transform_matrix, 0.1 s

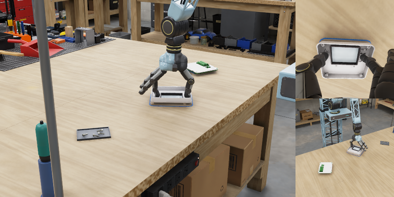R 680 22 42, 4 -1 -100, 81 58 2, 99, tips 0 -63 176, 30 123 158, 0 59 178, -30 124 157. Camera -187 1253 602, 59 -72 -36, -78 -63 -1
matrix: -0.583 0.812 0.037 0.680 0.812 0.583 -0.010 0.022 -0.030 0.025 -0.999 0.042; gripper: 0.099; thumb: 0.000 -0.063 0.176; index: 0.030 0.123 0.158; middle: 0.000 0.059 0.178; ring: -0.030 0.124 0.157

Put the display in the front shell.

matrix: -0.582 0.812 0.037 0.680 0.812 0.583 -0.011 0.023 -0.030 0.024 -0.999 0.043; gripper: 0.105; index: 0.030 0.125 0.157; middle: 0.000 0.066 0.178
